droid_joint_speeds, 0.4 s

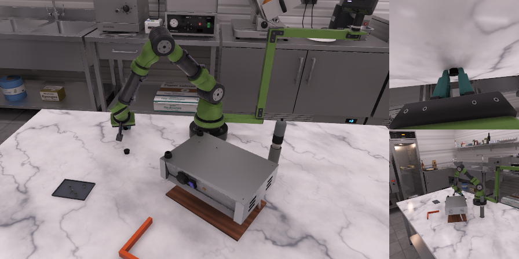R joints 48 39 -24 118 -57 47 123, -9 -376 20, -65 -17 -74, 26 -97 0, 23. Camera 1017 -8 666, -85 -4 -53, -6 100 2

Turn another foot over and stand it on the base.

[-0.01, -0.36, 0.03, 0.08, 0.10, 0.29, -0.43, 0.82]
